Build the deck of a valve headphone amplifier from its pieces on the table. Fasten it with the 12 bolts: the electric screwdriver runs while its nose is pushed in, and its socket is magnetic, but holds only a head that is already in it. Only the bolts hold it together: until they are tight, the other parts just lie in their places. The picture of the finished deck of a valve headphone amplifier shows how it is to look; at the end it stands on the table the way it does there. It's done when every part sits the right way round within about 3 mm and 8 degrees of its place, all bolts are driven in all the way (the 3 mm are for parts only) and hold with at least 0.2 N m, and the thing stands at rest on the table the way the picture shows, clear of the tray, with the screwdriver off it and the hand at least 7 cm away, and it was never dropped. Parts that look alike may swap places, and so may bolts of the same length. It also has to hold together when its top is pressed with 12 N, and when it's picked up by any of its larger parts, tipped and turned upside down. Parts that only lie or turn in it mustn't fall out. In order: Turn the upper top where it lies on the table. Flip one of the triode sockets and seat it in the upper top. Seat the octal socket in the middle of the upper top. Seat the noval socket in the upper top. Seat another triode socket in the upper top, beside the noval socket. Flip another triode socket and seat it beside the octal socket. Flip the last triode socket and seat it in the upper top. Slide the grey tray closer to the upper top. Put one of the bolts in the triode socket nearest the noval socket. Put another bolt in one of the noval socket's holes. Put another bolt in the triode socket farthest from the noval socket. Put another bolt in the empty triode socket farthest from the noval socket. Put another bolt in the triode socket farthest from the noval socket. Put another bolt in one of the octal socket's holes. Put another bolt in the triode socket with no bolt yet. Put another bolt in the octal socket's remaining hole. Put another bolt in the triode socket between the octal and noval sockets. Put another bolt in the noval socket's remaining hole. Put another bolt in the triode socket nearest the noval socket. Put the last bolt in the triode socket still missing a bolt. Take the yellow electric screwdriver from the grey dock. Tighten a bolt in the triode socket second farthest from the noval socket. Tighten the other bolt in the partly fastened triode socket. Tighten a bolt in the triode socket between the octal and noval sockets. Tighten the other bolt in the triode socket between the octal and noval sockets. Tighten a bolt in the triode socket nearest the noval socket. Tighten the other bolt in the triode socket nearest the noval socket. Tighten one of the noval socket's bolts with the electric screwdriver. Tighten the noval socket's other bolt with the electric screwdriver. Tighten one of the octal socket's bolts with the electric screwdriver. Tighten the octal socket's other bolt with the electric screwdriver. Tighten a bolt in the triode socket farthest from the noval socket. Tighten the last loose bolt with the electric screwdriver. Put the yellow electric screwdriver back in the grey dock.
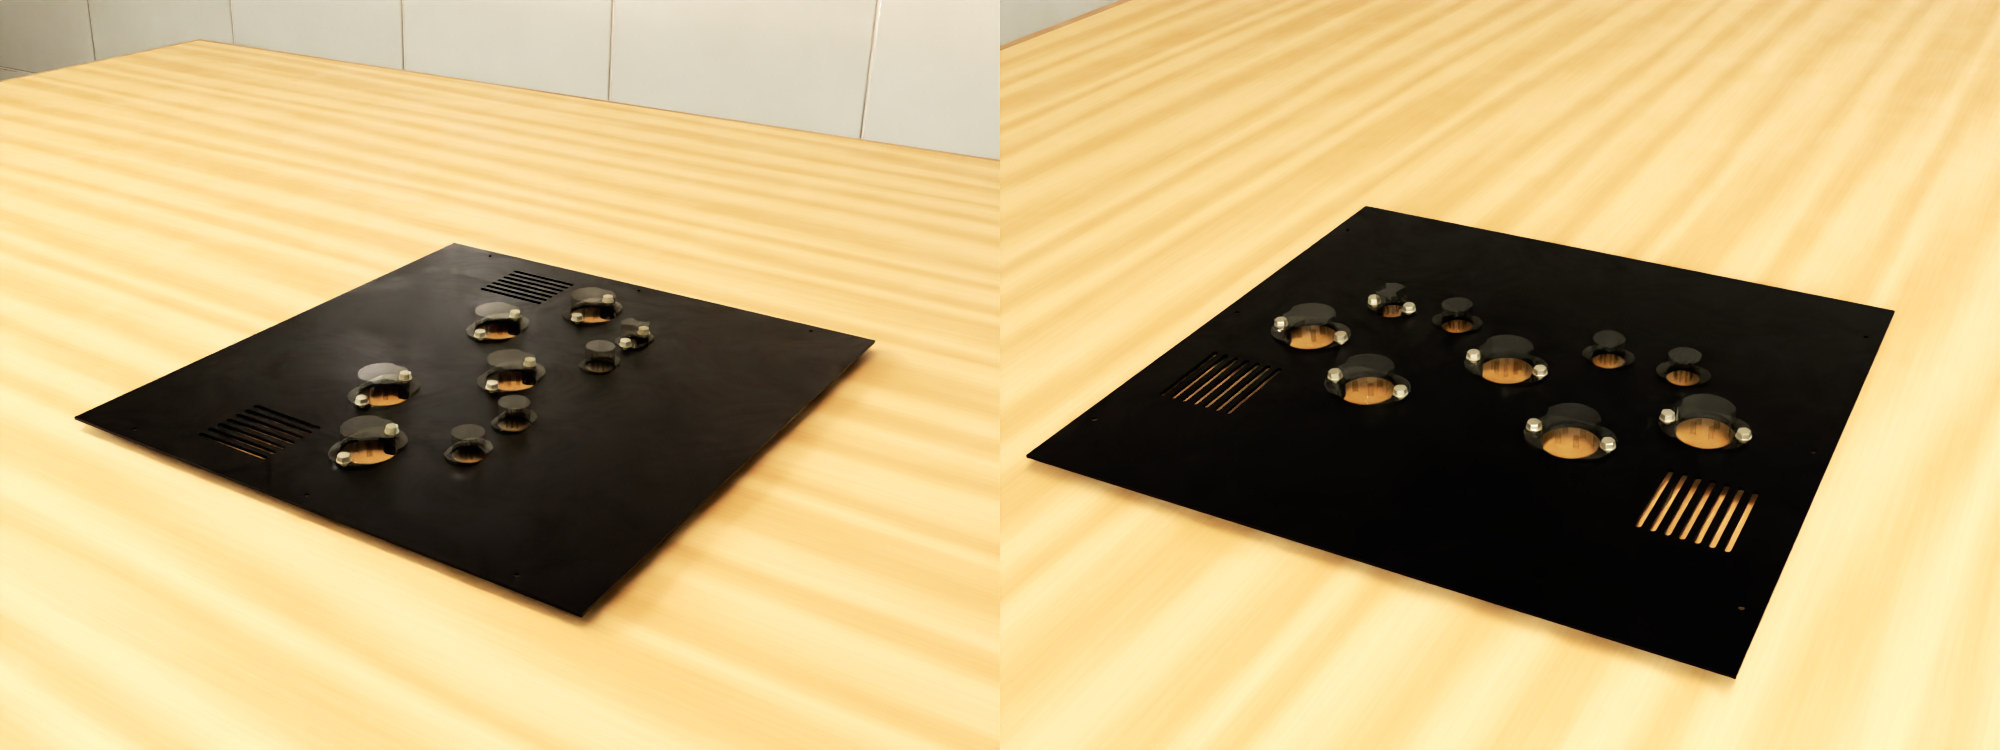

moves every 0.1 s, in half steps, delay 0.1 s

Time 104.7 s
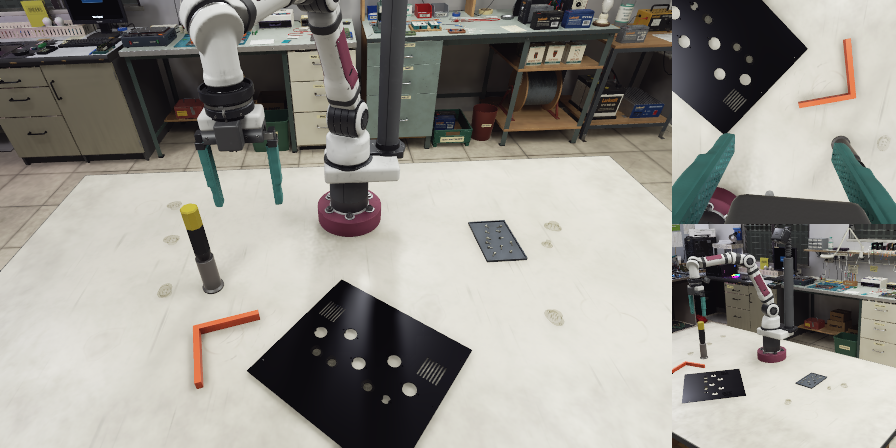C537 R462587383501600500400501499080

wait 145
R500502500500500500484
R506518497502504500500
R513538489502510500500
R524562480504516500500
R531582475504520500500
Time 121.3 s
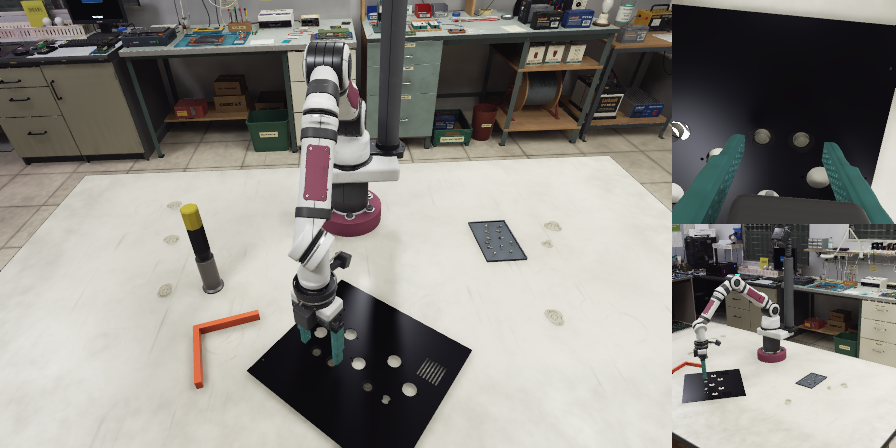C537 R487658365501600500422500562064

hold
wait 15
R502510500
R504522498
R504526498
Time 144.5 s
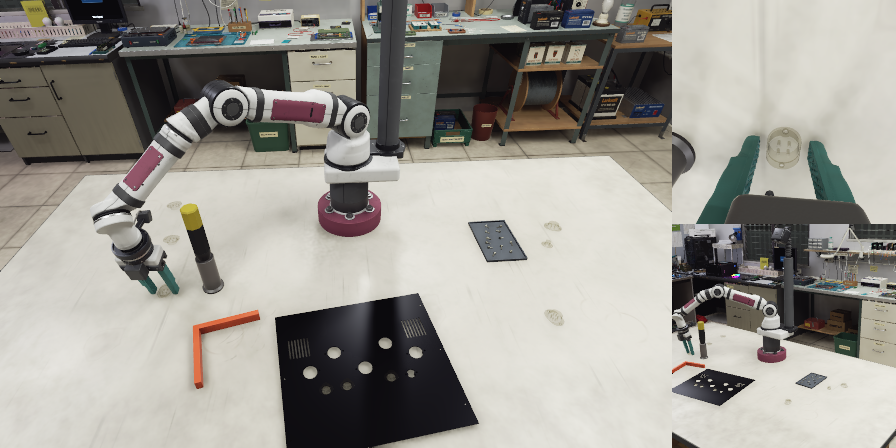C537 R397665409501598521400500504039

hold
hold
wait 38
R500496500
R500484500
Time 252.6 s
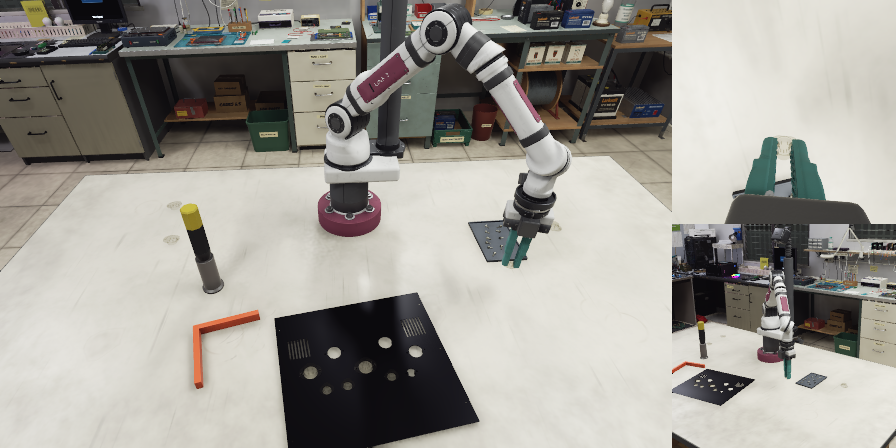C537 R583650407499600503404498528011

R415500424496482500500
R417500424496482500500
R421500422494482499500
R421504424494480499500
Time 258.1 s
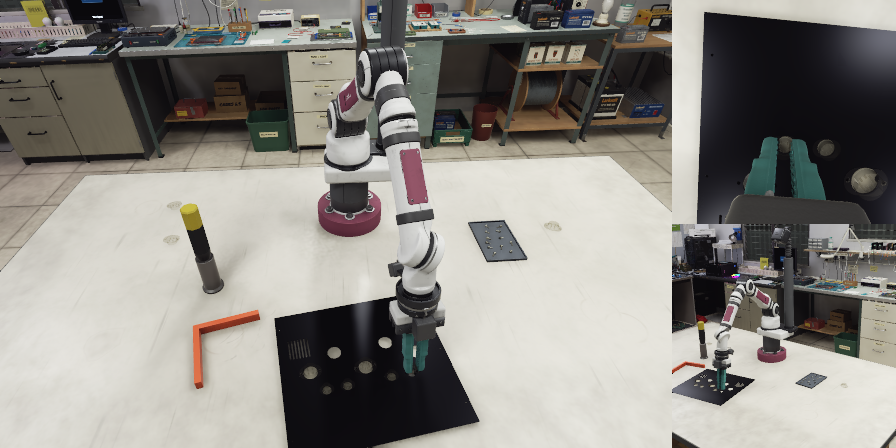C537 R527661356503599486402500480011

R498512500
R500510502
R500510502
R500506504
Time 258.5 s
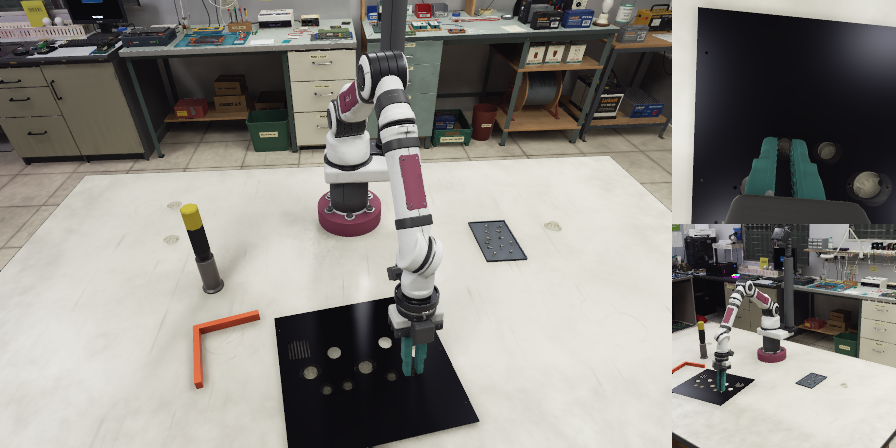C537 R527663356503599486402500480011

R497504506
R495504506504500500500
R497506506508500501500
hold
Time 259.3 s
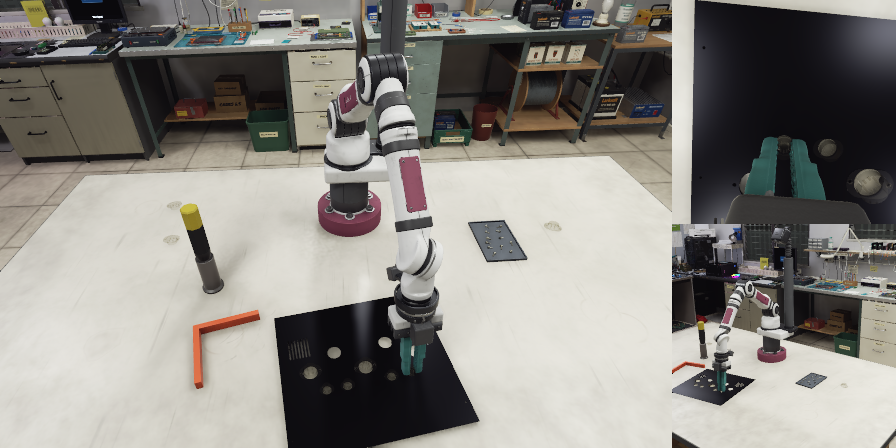C537 R527664357502599489402500480011

R500504500504500500500
R500504500506500501500
R500504502508500501500
R500504502510500503500
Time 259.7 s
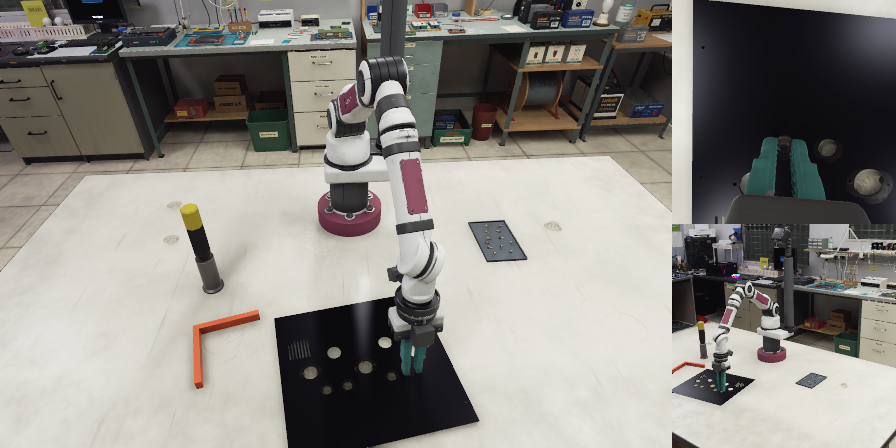C537 R527664357502600492402500480011

R500504502512500503500
R500504502510500501500
R500504500506500501500
hold
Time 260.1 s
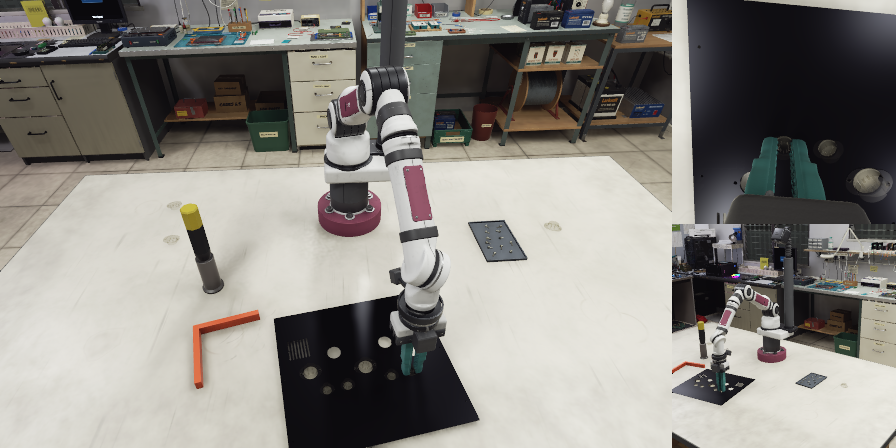C537 R527664357501600499402500480011

hold
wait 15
R500504500500500500514
R500502500500500500510
hold
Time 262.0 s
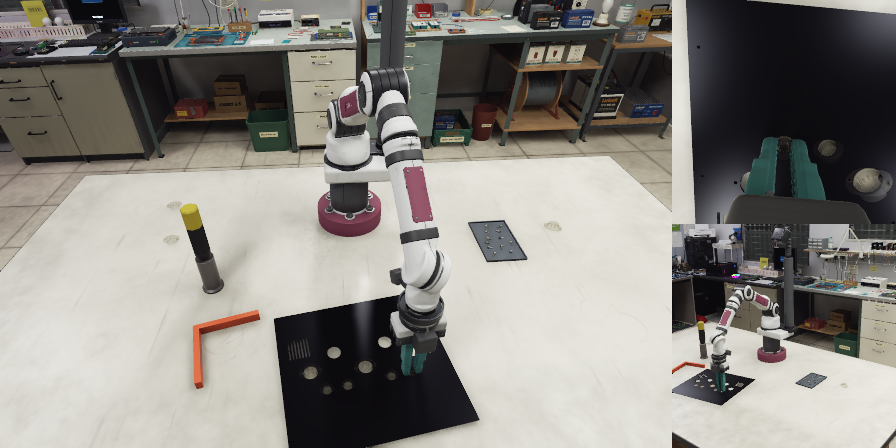C537 R527664357500600500402500480011

hold
hold
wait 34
R500492500
R500474498
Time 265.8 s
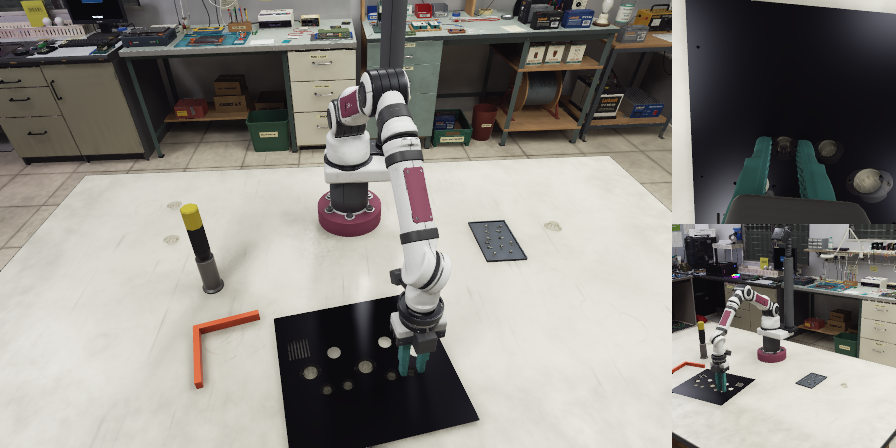C537 R527664357500600500402500480021

R508456505500496500540
R528448525504484498540
R550454547508470499540
R566468565510458497540
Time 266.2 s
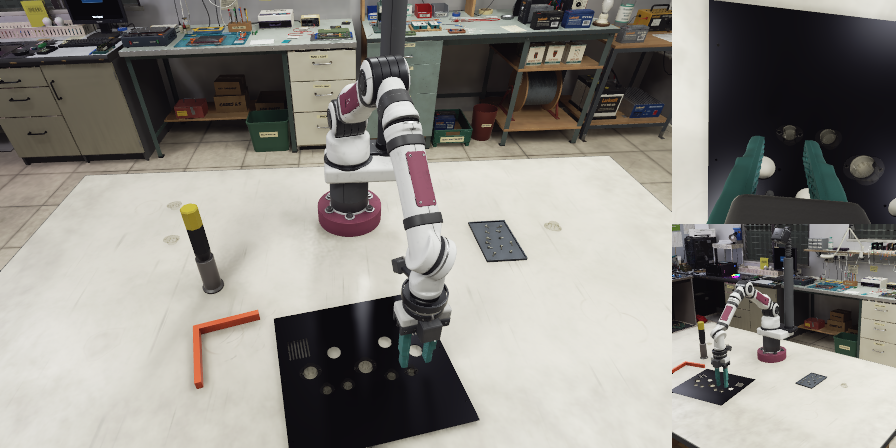C537 R529657359501600500403501476039

R573478573511452495526
R575484577511450493500
R577488582511448493500
R579490582511446493500
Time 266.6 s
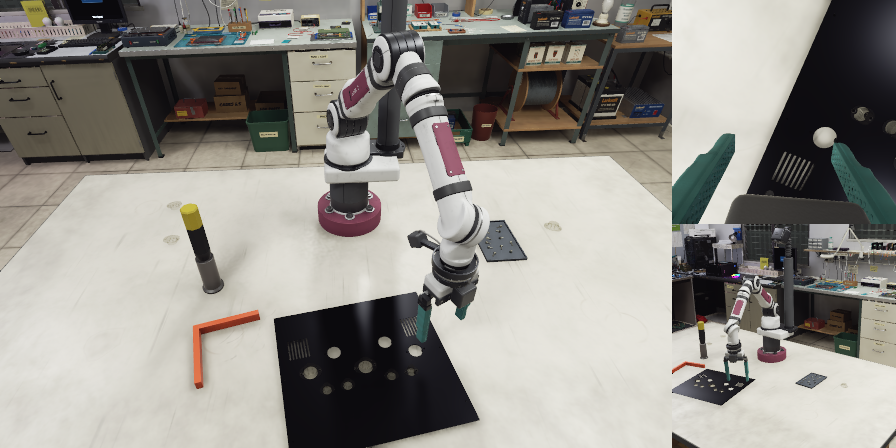C537 R543651372502600506415505447079

R583492580509446493500
R583494580509446493500
R585494580507446491500
R583492580507444491500
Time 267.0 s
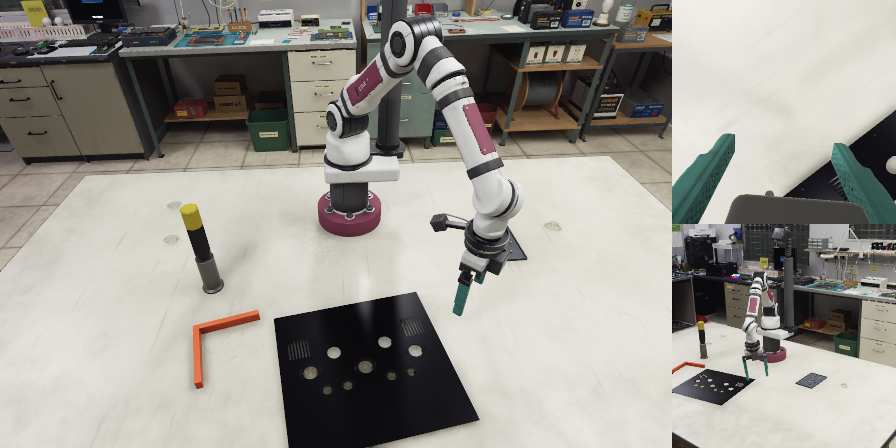C537 R559649389502599512441511420079

R583492578507444489500
R579490576507444489500
R577490574505444486500
R581492576503444486500
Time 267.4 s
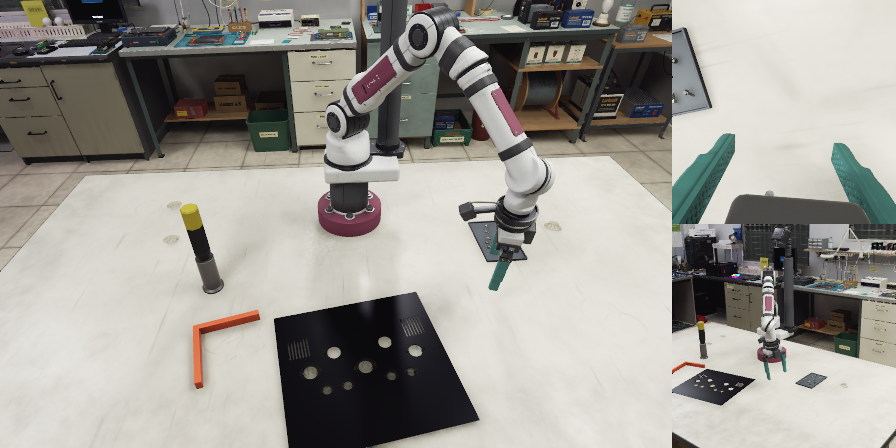C537 R576647404503599517477517404079

R583494576503444486500
R583494576504444484500
R583496576504446482500
R581496578502446482500
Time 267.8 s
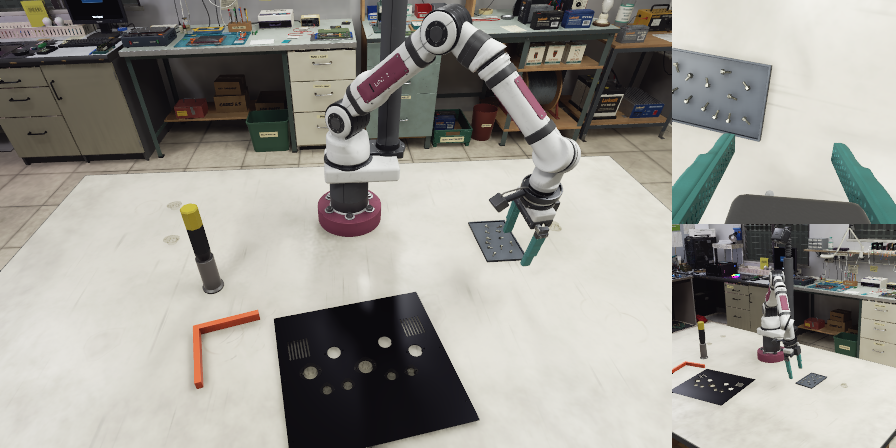C537 R592646419504598520517519403079

R581496578502446482500
R583496578502446482500
R583500578502448480500
R585500578500450478500
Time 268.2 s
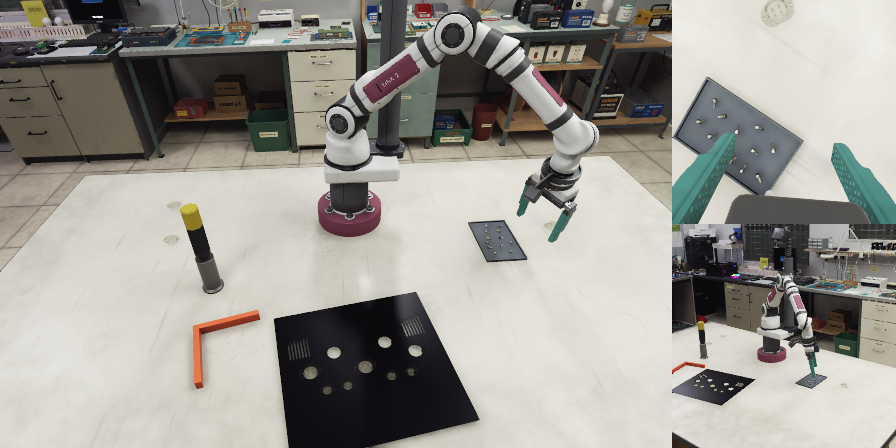C537 R608645435507597522554515417079

R583504576500452478500
R579510574500454478500
R564520562500460480500
R542532540501474486500
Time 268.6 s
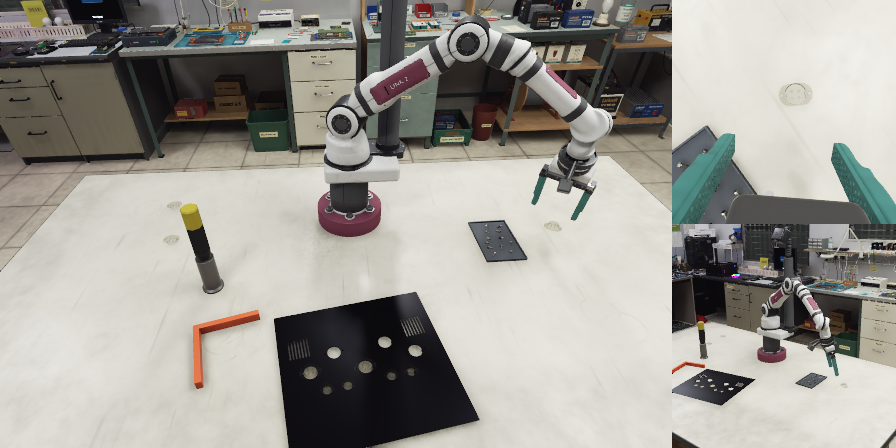C537 R625646450512596525580506440079

R522534520501488492500
R509522509501496494500
hold
hold
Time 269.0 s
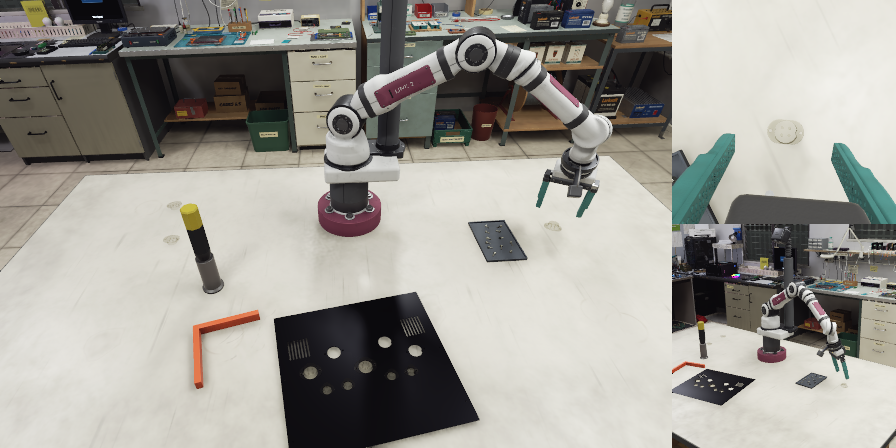C537 R631651456515595527587500451079

hold
hold
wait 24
R500504500500500502460
R504516500496500504460
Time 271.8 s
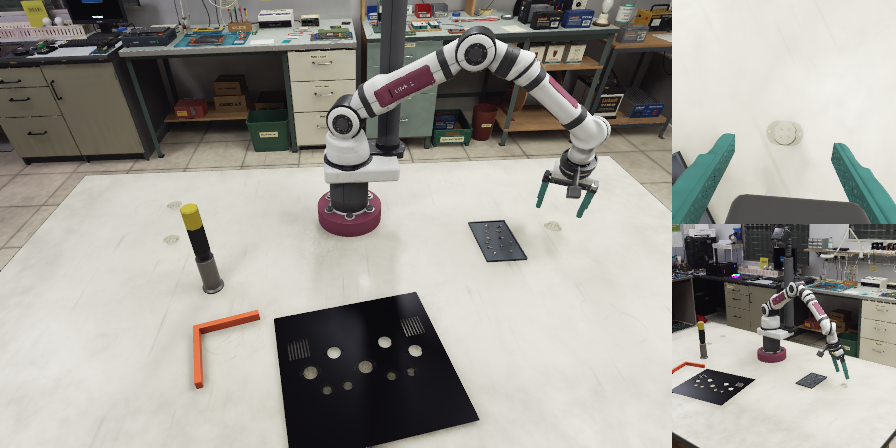C537 R631651456515595527587500451079

R506528501491500505460
R506536503492500503473
R504534502
R500520502
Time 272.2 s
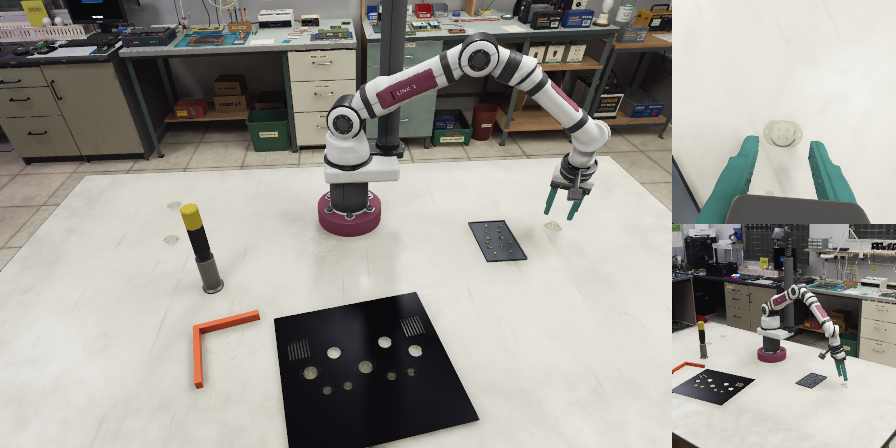C537 R632656456513597523587500451036

hold
R500500500
hold
hold
hold
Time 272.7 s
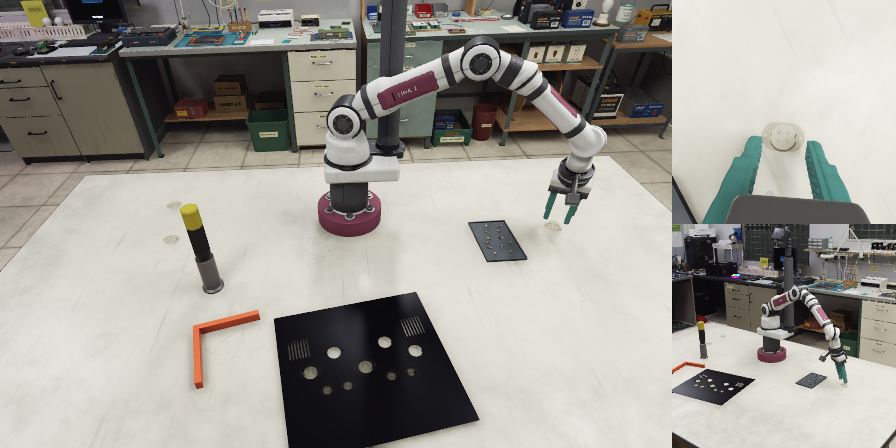C537 R632659456513597522587500451035

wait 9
R500504502
R502514502
R502520504
R503522506
R503518506
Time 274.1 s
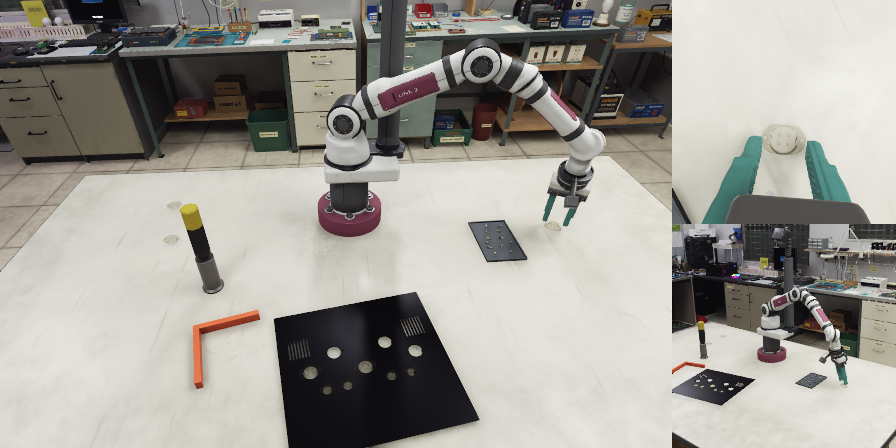C537 R632661457513597522587500451035

R502514504
R502510502
hold
R500504500
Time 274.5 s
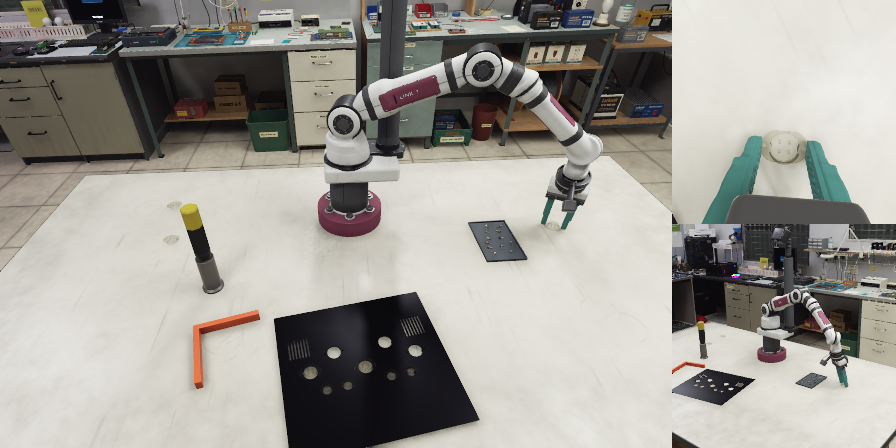C537 R632664458513597522587500451035

hold
R500500500500500500464
hold
hold
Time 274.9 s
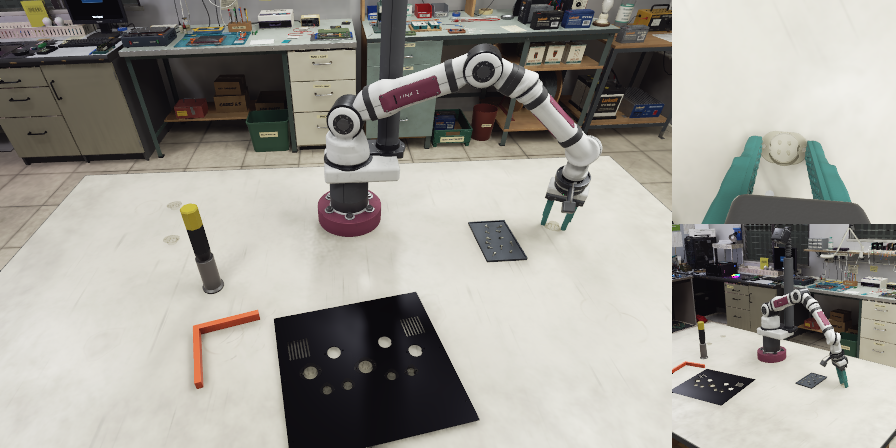C537 R632665458513597522587500451035

hold
hold
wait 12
R500490500
R500470500
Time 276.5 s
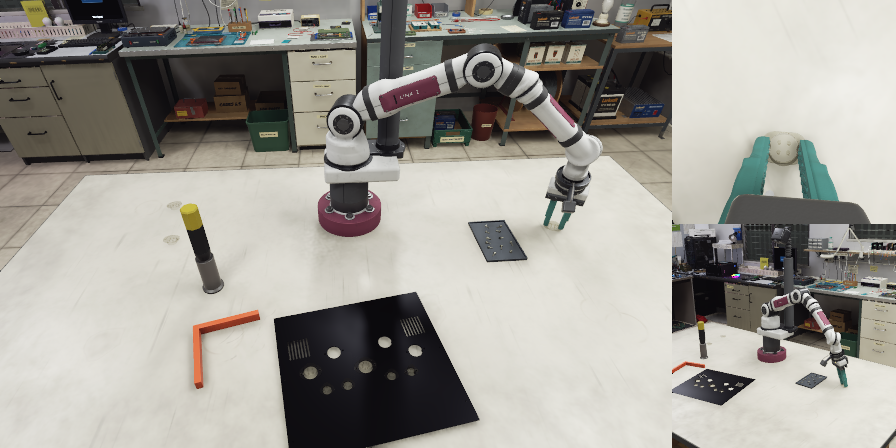C537 R633665458513597522587500451023

R489452489500506502500
R467446469501520508500
R443454448501534514500
R426468435500544516500
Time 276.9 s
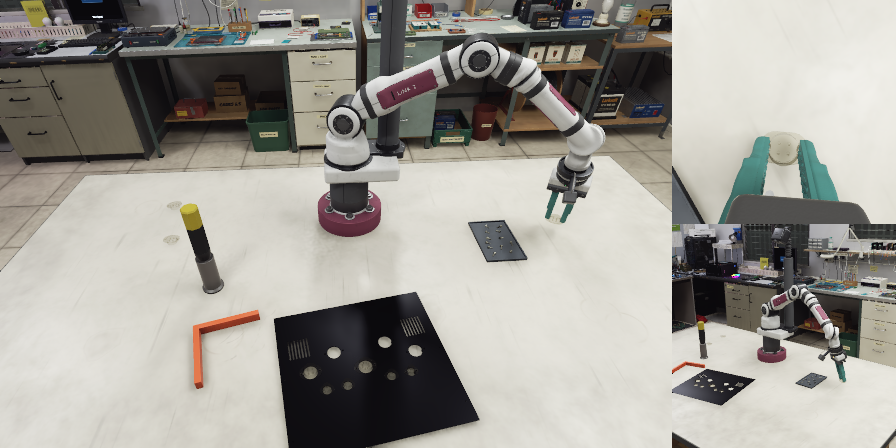C537 R630657455513597522584501446023

R416480428498550518500
R415484426498552518500
R413486425496554518500
R413488423496554516500
